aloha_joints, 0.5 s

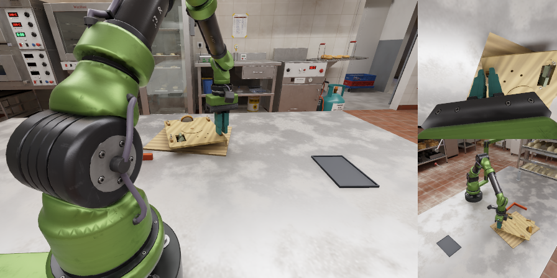R joints 24 38 2 89 -19 62 -57, 441 -183 59, 0 -1 -100, -33 94 -1, 11. Camera -174 -122 314, 90 -2 -43, -3 -100 -1
[0.411, 0.667, 0.030, 1.554, -0.325, 1.077, -0.991, 0.12]

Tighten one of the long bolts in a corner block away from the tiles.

[0.538, 0.685, 0.203, 1.540, -0.459, 1.085, -1.677, 0.12]
